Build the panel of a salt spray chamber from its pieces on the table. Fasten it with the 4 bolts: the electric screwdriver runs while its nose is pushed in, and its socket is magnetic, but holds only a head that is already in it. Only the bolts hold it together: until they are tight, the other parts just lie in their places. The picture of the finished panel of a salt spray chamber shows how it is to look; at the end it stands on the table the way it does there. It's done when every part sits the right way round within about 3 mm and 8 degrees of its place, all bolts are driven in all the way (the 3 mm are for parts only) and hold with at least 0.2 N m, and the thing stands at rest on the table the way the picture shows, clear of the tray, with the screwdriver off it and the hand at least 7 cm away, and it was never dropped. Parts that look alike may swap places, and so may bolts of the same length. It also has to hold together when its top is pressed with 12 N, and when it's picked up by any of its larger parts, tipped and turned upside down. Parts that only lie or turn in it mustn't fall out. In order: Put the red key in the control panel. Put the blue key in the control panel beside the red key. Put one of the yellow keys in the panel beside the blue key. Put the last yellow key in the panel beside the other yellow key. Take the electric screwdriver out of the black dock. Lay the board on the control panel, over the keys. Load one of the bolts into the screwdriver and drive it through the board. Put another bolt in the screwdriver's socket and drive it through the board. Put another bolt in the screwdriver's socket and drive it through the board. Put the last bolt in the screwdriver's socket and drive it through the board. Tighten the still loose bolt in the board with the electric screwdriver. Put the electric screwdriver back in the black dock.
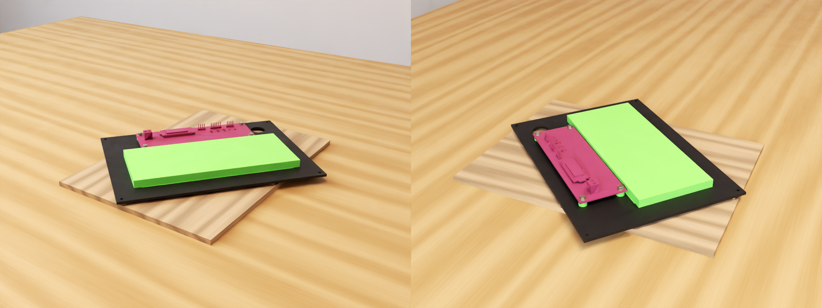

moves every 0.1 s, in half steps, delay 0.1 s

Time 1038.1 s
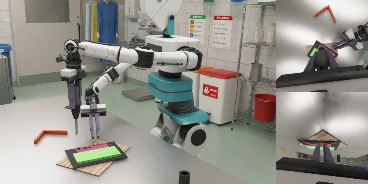C516 R450655584517564425598499521014e458603706 L431610565500600501539499592038e505553565

R500520500499500502500 L499548491
R500512500 L500528500
R500506500 L501510503
hold
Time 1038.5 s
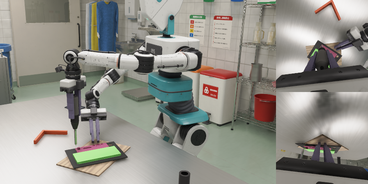C516 R450658583516564425598500521014e459605706 L430619564500600500539500592038e506557564

R501502503
hold
hold
R500502500
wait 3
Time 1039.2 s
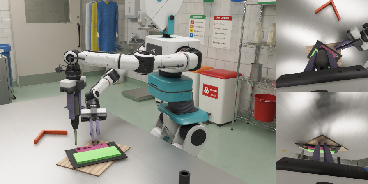C516 R450658584516564425598500521014e459605706 L431619564500600500539500592038e506557564

hold
hold
hold
hold
L500498500
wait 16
L500500500
L500504500
L500508500
L498510499
L498508499
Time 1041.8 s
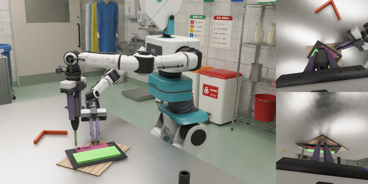C516 R450658584516564425598500521014e459605706 L430620564500600500539500592038e506558564

L500504500
L500500500
L500500500
L500500500
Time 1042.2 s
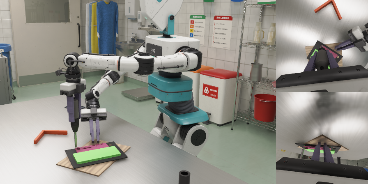C516 R450658584516564425598500521014e459605706 L430622564500600500539500592038e506559564

hold
hold
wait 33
L503496499
L505498498
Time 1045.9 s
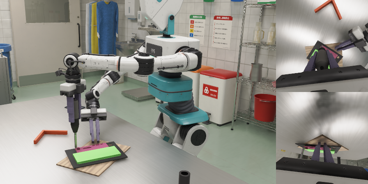C516 R450658584516564425598500521014e459605706 L430622564500600500539500592038e506559564

L503500499
hold
L499500502
L500502500
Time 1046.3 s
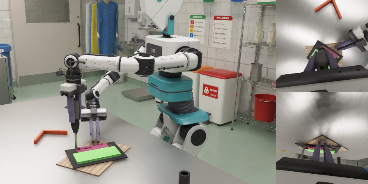C516 R450658584516564425598500521014e459605706 L431623564500600500539500592038e506559563

hold
hold
L500500500
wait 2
L500498500
L501494498
hold
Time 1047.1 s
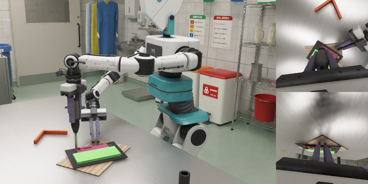C516 R450658584516564425598500521014e459605706 L431623564500600500539500592038e506559563

hold
L500496500
L499500502
hold
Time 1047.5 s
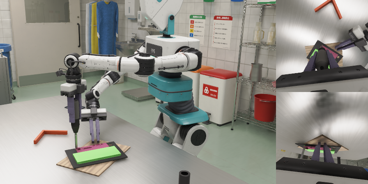C516 R450658584516564425598500521014e459605706 L431622564500600500539500592038e506559563

L499502502
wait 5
L500502500
L500506500
L500510500
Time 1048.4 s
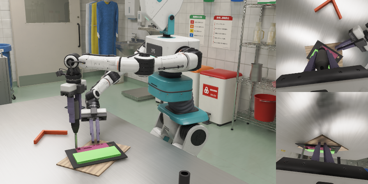C516 R450658584516564425598500521014e459605706 L431623564500600500539500592038e506559563

L501510498
L501510498
hold
L500508500
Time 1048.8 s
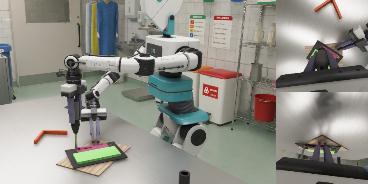C516 R450658584516564425598500521014e459605706 L431623564500600500539500592038e506560563

hold
hold
hold
hold
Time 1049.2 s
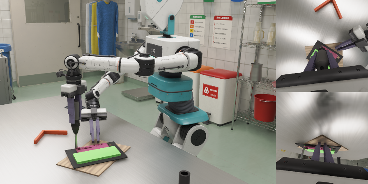C516 R450658584516564425598500521014e459605706 L431623564500600500539500592038e506560563

hold
hold
hold
L498504499
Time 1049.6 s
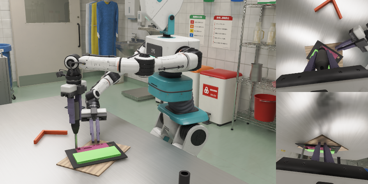C516 R450658584516564425598500521014e459605706 L431624564500600500539500592038e506560563

L500498500
L500494500
hold
hold
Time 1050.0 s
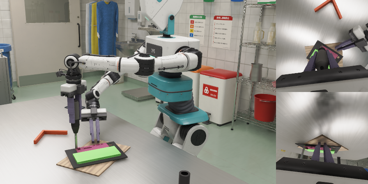C516 R450658584516564425598500521014e459605706 L431623564500600500539500592038e506560563

L500496500
hold
hold
hold
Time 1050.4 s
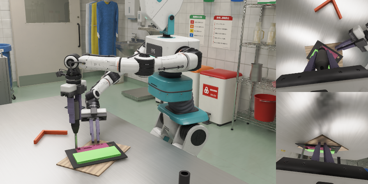C516 R450658584516564425598500521014e459605706 L431623564500600500539500592038e506560563

hold
hold
hold
hold
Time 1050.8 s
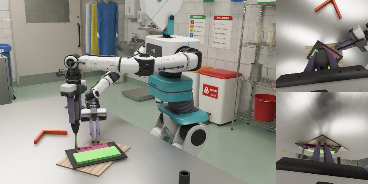C516 R450658584516564425598500521014e459605706 L431623564500600500539500592038e506560563

hold
hold
hold
hold
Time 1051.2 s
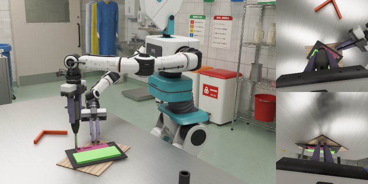C516 R450658584516564425598500521014e459605706 L431623564500600500539500592038e506560563

hold
hold
hold
hold
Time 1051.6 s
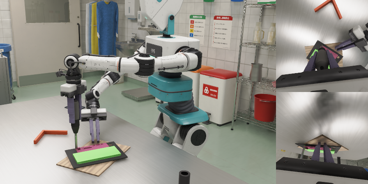C516 R450658584516564425598500521014e459605706 L431623564500600500539500592038e506560563

hold
hold
hold
hold
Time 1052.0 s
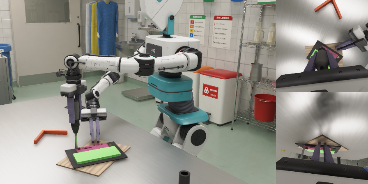C516 R450658584516564425598500521014e459605706 L431623564500600500539500592038e506560563

hold
hold
hold
hold
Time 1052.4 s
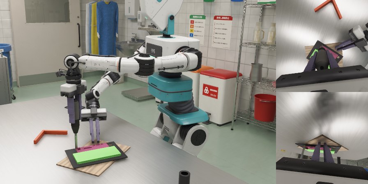C516 R450658584516564425598500521014e459605706 L431623564500600500539500592038e506560563

hold
hold
hold
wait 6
L500488500
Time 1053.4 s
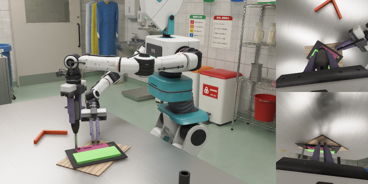C516 R450658584516564425598500521014e459605706 L431623564500600500539500592038e506560563

L500478500
L499458502e498474506
Re496496500 L499442502
L502422501
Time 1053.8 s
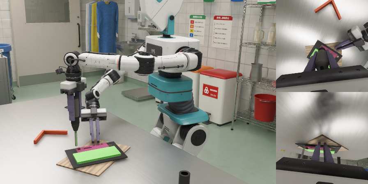C516 R450658583516564425598500521014e458605706 L431617564500600500539500592038e506555564

L504408502
L502412501
L498422499
R498496506 L498442499
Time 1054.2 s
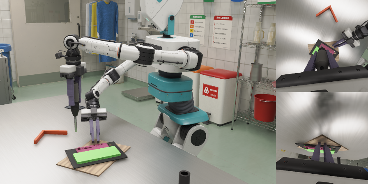C516 R450658584516564425598499521014e459604706 L431598564500600500539500592038e505546568

R497486512 L500462500
R495466522 L500480500
R495448535500500500503
R492432546502496505500
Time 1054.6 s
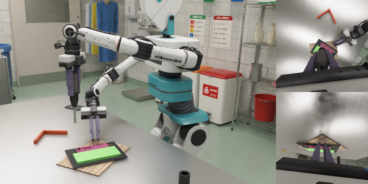C516 R450653588516564425598500521014e455602712 L431592564500600500539500592038e504543570

R490420552504490510500e467454549
R488418551508482518500
R485424548511476526494
R474450559512472529500
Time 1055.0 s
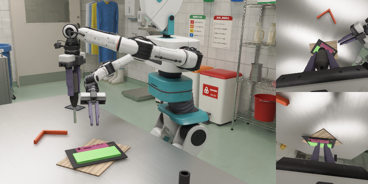C516 R447637599515569430595510530017e449591721 L431592564500600500539500592038e504543570

R459486579512470529500
R452506591512468529500e490472550
R452508591513468527500
R452508591514468525500
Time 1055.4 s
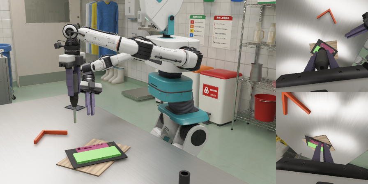C516 R438634616513579440581526552011e446584731 L431592564500600500539500592038e504544570

R452508591514468525500
R453510593514468525500
R453512593514466523500e501476539
R453512593515466521500
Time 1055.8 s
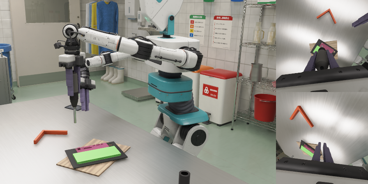C516 R427636637511586451560534572011e447580741 L431592564500600500539500592038e504543570

R453510593515466521500
R455512596516464519500
R454510598516464519500
R454510598517464518500
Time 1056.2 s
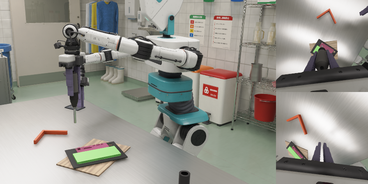C516 R417638658508593464533532589011e448577749 L431592564500600500539500592038e504543570

R455510596517464516500e505480526
R455508596517462516500
R455506594516462513500
R455508594517462511500
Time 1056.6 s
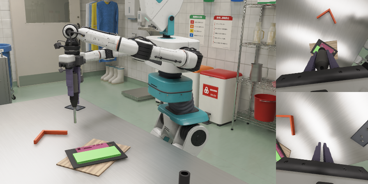C516 R406640680505597477502523597011e450574755 L431592564500600500539500592038e504544570

R455508596517462511500
R455506596517462511500
R456506597518462509500e504484512
R455508594517464507500
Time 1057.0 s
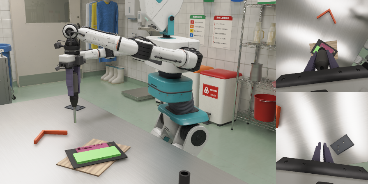C516 R396642701502600490473510596011e451571758 L431592564500600500539500592038e504544570

R454512591515468506500
R464528574511478505500
R475546550
R488548525502498501500
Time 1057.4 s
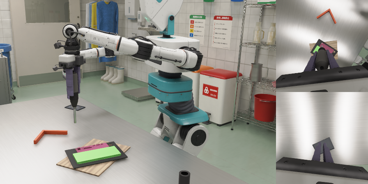C516 R387647719500600499454500589011e451573758 L431592564500600500539500592038e504544570

R494536509
R499520502
R500508500
hold
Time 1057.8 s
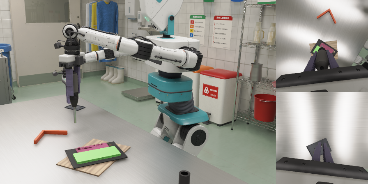C516 R386653721500600500453500588011e451575758 L431592564500600500539500592038e504544570

hold
hold
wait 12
R504502502500502500500
R509508504500504500500
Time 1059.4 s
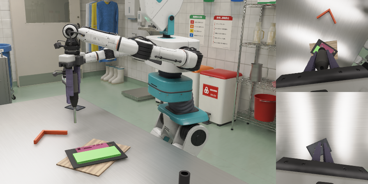C516 R386654721499600500454500589011e451575758 L431592564500600500539500592038e504544570

R513516505500506500500
R517522507500508500500
R515524506500506500500
R509522504
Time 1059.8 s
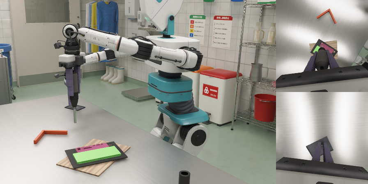C516 R389658722499600500458500591011e453576761 L431592564500600500539500592038e504544570

R504518502
R502514501
R502508501
R500504500
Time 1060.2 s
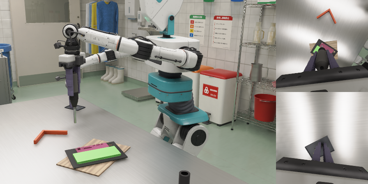C516 R390661723499600500458500591011e453578761 L431592564500600500539500592038e504544570

R500504500500500500497
hold
hold
hold
R501504498500500500497
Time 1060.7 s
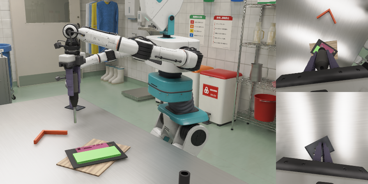C516 R390661723500600500458500591007e453578760 L431592564500600500539500592038e504544570

hold
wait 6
R502500501
R502494501
R506492507
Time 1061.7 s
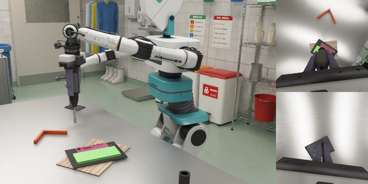C516 R390661723500600500458499591006e453578761 L431592564500600500539500592038e504544570

R510494513
R509500515
R505506509500500500506
R501508503
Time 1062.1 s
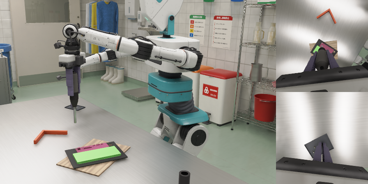C516 R392660725499600500459500591006e455577763 L431592564500600500539500592038e504544570

hold
hold
hold
R498488499e498488499
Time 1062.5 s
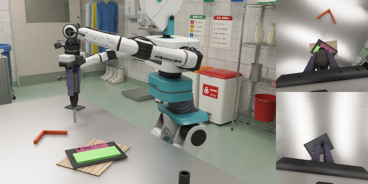C516 R392661725500600500458499591012e455577763 L431592564500600500539500592038e504544570

R494472498
R488466493 L502496501
R480470490
R482480491
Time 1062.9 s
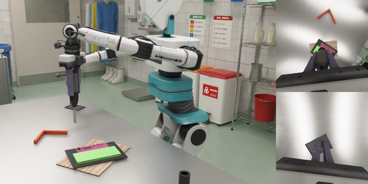C516 R389655724499600500458500591012e453575761 L431592564500600500539500592038e504543569

R493494497
hold
R500500500
hold
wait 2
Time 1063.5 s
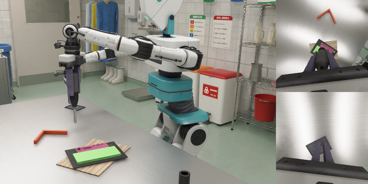C516 R388654723499600500458499591012e452574760 L431592564500600500539500592038e504543569

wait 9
R500500500500500500497
R500504500500500500506
R502508501
R504516502
R505522504500498500500
R503522503
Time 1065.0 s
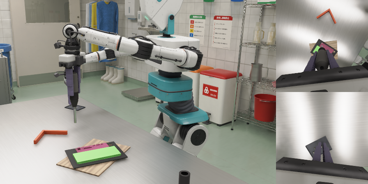C516 R388657723500600500458499591008e453576760 L431592564500600500539500592038e504543569

R502520501
R500516500
R500512500
R500508500
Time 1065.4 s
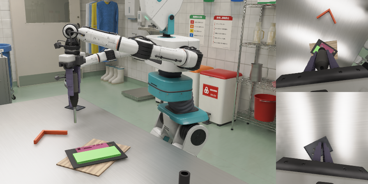C516 R389661723500600500458499591008e453577759 L431592564500600500539500592038e504543569

hold
R500504500
R500504500500500500503
R500504500500500500503
R502504501500500500503
R500504500500500500503
R500504500500500500503
